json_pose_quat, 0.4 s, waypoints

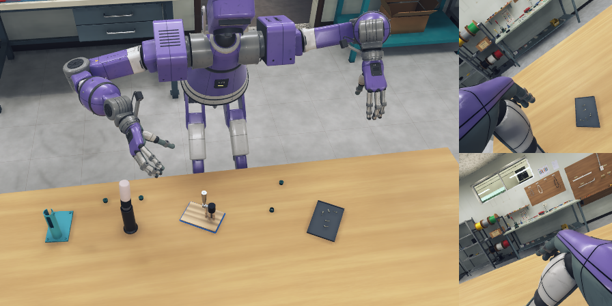R 502 -241 314, 39 80 -46, 92 -34 18, 96, tips 15 -12 123, 21 106 124, 4 106 125, -12 107 122. L 423 391 379, 0 0 -100, -100 0 0, 96, tips 15 12 123, 21 -106 124, 4 -106 125, -13 -107 122. Base. Camera 1502 -246 1362, -68 13 -72, 17 99 3
{"right": {"position": [0.502, -0.241, 0.314], "rotation": [0.231, -0.674, -0.524, -0.467], "gripper": 0.096, "thumb": [0.015, -0.012, 0.123], "index": [0.021, 0.106, 0.124], "middle": [0.004, 0.106, 0.125], "ring": [-0.012, 0.107, 0.122]}, "left": {"position": [0.423, 0.391, 0.379], "rotation": [0.001, -0.707, 0.707, 0.001], "gripper": 0.096, "thumb": [0.015, 0.012, 0.123], "index": [0.021, -0.106, 0.124], "middle": [0.004, -0.106, 0.125], "ring": [-0.013, -0.107, 0.122]}, "base": [0.000, 0.000, 0.000]}

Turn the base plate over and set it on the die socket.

{"right": {"position": [0.515, -0.389, 0.276], "rotation": [0.142, -0.754, -0.396, -0.505], "ring": [-0.013, 0.107, 0.122]}, "left": {"position": [0.424, 0.391, 0.379]}}
